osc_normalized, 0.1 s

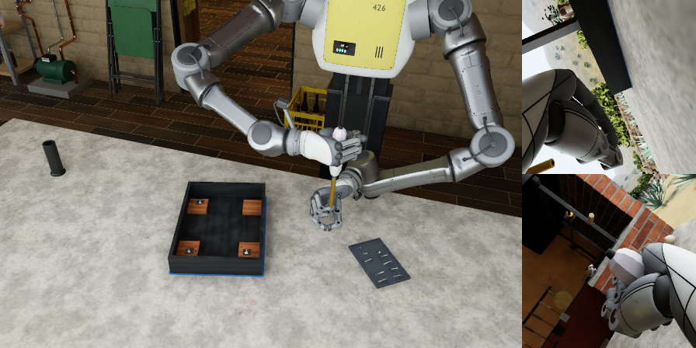R 560 81 336, -59 80 4, 81 59 3, 0, tips 23 65 114, 22 44 70, 6 43 70, -11 39 64. L 605 27 73, 93 25 -26, -27 96 -4, 0, tips 19 -44 122, 20 -56 123, 7 -48 70, -11 -45 63. Base. Camera 1455 127 863, -77 -25 -59, -32 95 0

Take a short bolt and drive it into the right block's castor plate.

[0.000, 0.000, 0.000, 0.000, 0.000, 0.000, 1.00, 0.000, 0.000, 0.000, 0.000, 0.000, 0.000, 0.000, 0.000, 0.000, 0.000, 0.000, 0.000, 0.000, 0.000, 0.000, 0.000, 0.000, 0.000, 1.00, 0.000, 0.000, 0.000, 0.000, 0.000, 0.000, 0.000, 0.000, 0.000, 0.000, 0.000, 0.000, 0.000, 0.000, 0.000]
